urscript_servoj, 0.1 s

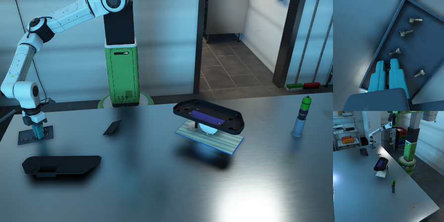R joints 98 71 -114 78 -106 64 -151, 608 -377 16, 0 0 -100, -65 -76 0, 8. Torso joints 490. Base. Camera 1738 37 844, -83 11 -55, 13 99 0
servoj([1.7061, 1.2394, -1.9930, 1.3670, -1.8418, 1.1083, -2.6317])
rq_move(232)
set_torso([0.490])
set_base([0.000, 0.000, 0.0000])

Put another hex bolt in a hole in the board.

servoj([1.7118, 1.2529, -1.9889, 1.3865, -1.8362, 1.1184, -2.6114])
rq_move(237)
